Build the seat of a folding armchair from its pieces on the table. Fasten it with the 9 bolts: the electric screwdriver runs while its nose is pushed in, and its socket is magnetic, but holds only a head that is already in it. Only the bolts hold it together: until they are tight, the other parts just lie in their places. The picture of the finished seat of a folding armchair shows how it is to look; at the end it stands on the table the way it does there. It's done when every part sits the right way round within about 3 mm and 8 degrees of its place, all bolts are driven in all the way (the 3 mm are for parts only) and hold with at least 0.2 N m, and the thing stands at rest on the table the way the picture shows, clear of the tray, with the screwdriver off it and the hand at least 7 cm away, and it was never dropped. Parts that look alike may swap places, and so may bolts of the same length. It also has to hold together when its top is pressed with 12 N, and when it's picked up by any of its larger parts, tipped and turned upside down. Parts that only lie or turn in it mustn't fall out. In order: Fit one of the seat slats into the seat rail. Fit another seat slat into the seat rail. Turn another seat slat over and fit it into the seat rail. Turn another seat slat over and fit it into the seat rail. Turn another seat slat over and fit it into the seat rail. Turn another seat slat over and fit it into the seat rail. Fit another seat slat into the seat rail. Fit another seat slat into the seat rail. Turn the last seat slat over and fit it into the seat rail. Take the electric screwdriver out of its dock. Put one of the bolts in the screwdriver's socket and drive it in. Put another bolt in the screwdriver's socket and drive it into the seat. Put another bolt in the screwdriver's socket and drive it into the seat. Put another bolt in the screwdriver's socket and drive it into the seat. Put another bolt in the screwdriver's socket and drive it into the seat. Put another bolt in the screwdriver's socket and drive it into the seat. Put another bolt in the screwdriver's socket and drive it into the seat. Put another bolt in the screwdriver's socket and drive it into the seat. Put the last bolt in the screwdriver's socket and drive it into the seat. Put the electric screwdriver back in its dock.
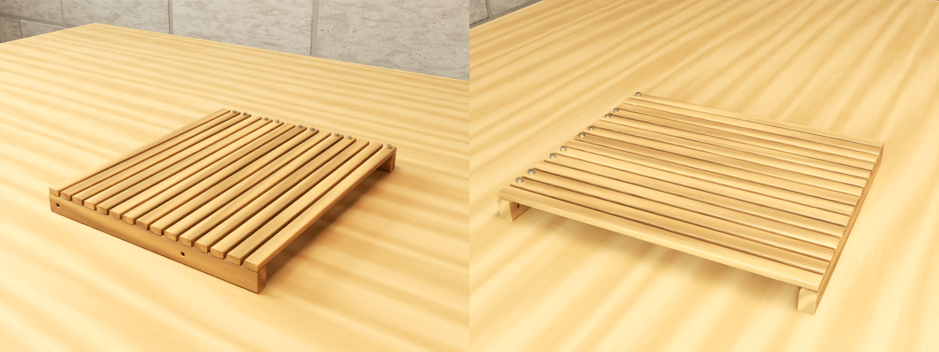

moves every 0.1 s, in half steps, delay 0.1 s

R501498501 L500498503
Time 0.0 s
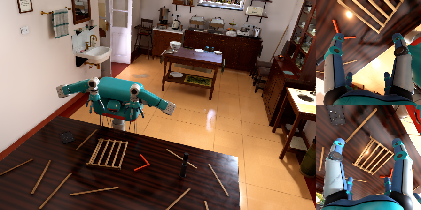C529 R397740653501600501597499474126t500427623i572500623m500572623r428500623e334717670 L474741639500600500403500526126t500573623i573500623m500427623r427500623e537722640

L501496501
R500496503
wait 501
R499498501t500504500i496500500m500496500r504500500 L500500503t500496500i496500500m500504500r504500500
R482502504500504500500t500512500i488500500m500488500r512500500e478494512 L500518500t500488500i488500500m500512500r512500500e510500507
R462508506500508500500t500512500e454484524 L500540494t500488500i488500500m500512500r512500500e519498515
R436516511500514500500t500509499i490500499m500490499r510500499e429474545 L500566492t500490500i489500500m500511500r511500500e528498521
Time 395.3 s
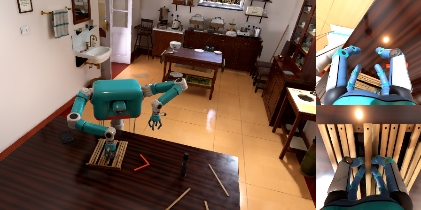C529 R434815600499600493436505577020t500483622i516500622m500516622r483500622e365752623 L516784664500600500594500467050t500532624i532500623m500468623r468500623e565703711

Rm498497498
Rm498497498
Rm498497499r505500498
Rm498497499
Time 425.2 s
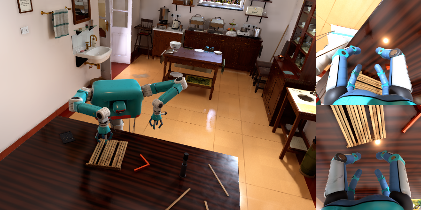C529 R431759580501600501545500411050t500469623i532500623m500532623r468500623e373717623 L519783670501600500596500472050t500532624i532500623m500468623r468500623e565703719

R544498505497492500500 L519498529500492500500 B490503550
R545498510497492500500 L518498530499492499500 B489504558
R545496513500492500500 L518496530500492500500 B488506566
R546496514500492500500e552494523 L519496532500492500500 B487507575
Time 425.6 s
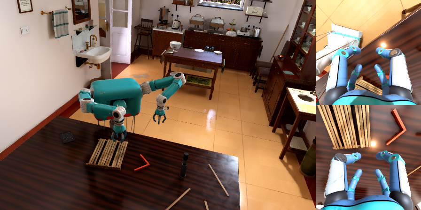C529 R456759587501600500561500421050t500469623i532500623m500532623r468500623e394718624 L526784691501600500600499491050t500532624i532500623m500468623r468500623e564705748

R545496515500492500500 L516498534500492500500 B486509584
R546496520499492499500 L513498537500492500500 B485511593
R547498527500490500500 L513498537500492500500 B485513599
R556506571498472504500 L512496536500494500500 B484515606
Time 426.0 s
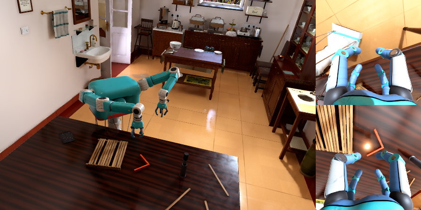C529 R487759604500600501578500437050t500469623i532500623m500532623r468500623e421718632 L530784721500600500599500515050t500532624i532500623m500468623r468500623e554707786

R549512602495458510500 L509496530500494500500 B484517607
R519498561494466505500 L505496523 B484519606
R500488511496482501500 L504498513 B484522606
R493488493497488503500e497486503 L505496506 B485524605
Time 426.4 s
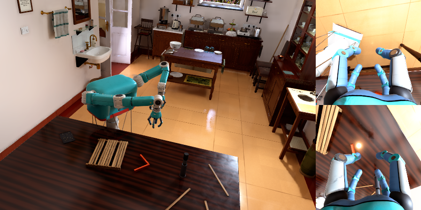C529 R517761642497600497598503479050t500469623i532500623m500532623r468500623e447719649 L526784757500600500591500541050t500532624i532500623m500468623r468500623e530709826

R493492498498490504500 L505496506 B485526603
R501504504503510500500 L507498504 B485529595
R503514500506528497500 L506498495500504500500 B486531590
R505504476506530495500 L509496489500506500500 B487533584
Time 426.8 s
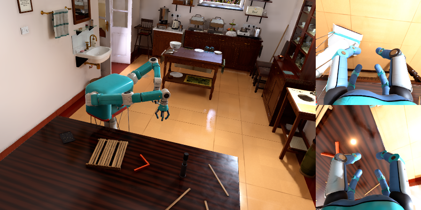C529 R530760667496600496600504503050t500469623i532500623m500532623r468500623e461717659 L516784783500600500580500560050t500532624i532500623m500468623r468500623e502710851

R507486435507536493500 L513498488500506500500 B488535573
R500482415506536495500 L515496481500508500500 B489537563
R488490437503522497500 L516496474500508500500 B490539552
R481496460500512500500 L521498472500510500500 B492541538
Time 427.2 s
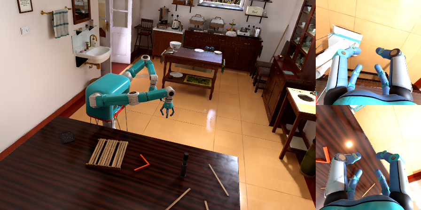C529 R540760677500600500600500496050t500469623i532500623m500532623r468500623e471717660 L508784797500600500573500569050t500532624i532500623m500468623r468500623e483709863

R476498460500510500500 L522498471501510499500 B493542526
R473498454500510500500 L521496467500512500500 B495544512
R473496451500510500500 L518496464500512500500 B500544507
R478496468500508500500 L515496475499508499500 B507545503
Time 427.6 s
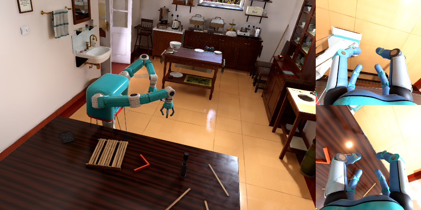C529 R540759677500600501600500493050t500469623i532500623m500532623r468500623e473716650 L508784798500600500573500569050t500532624i532500623m500468623r468500623e481707861

R485496473500508500500 L519500479500508500500 B516545484
R483500456501510501500 L522498468500510500500e528488468 B523545478
R481498460501508501500 L516496468500508500500 B531545478
R486496480500504500500 L508496485 B538544478
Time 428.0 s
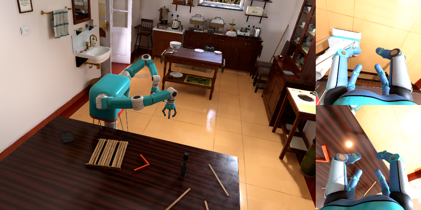C529 R545759672500600501600500491050t500469623i532500623m500532623r468500623e480716640 L516784794500600500574500567050t500532624i532500623m500468623r468500623e488705856

R496496493 L506498495500502500500 B545543477
R497498494 L502496496 B552542478
L500496494 B557541478
R500498497 B562540478
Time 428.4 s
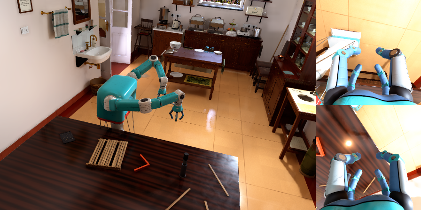C529 R558759666501600501599500489050t500469623i532500623m500532623r468500623e497716633 L532784788500600500576500565050t500532624i532500623m500468623r468500623e508705850

R497496497500502500500 L497498497 B566539477
R497496494 L499498496 B569538477
L497496494 B571536478
R499496496 L497496497 B573535478
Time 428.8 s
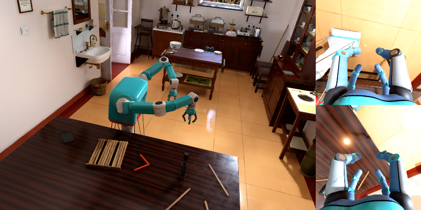C529 R588759658500600501599500488050t500469623i532500623m500532623r468500623e523716626 L562784781500600500576499565050t500532624i532500623m500468623r468500623e536704843

R497496497 L497496497 B574534478
R497496494 L497496494 B573533477
R497496494 L497496494 B572532477
R495496494 L496498496 B571530477
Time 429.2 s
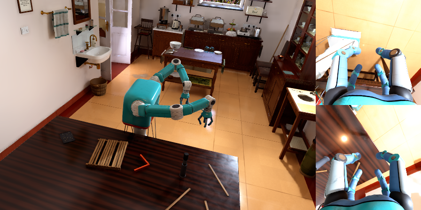C529 R615759652500600501599500489050t500469623i532500623m500532623r468500623e554716619 L588784774500600500576500565050t500532624i532500623m500468623r468500623e566704836

R496498496 L497498494 B568529478
R496498496 L497498494 B564528478
R496496496 L493496496 B560527477
R493494496 L493496496 B556526477
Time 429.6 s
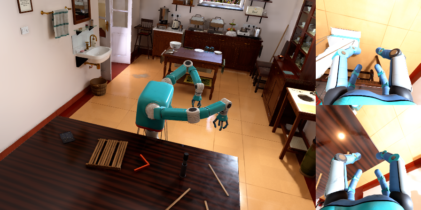C529 R647759643500600501599500489050t500469623i532500623m500532623r468500623e582716611 L620784765500600500575500566050t500532624i532500623m500468623r468500623e595704829

R495496494 L497496494 B551526477
R497498494 L499498496 B544525477
R494496497 L494496497 B538524477
R492494497 L494496497 B532524476
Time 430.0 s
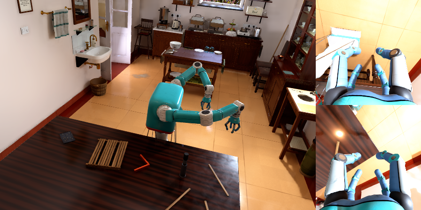C529 R668760638500600501599500489050t500469623i532500623m500532623r468500623e603716606 L641784760500600500575500566050t500532624i532500623m500468623r468500623e617704823

B524524476
R497498497 L497498497 B516523476
L493496498 B509523476
R493494496 L494496497 B504523472
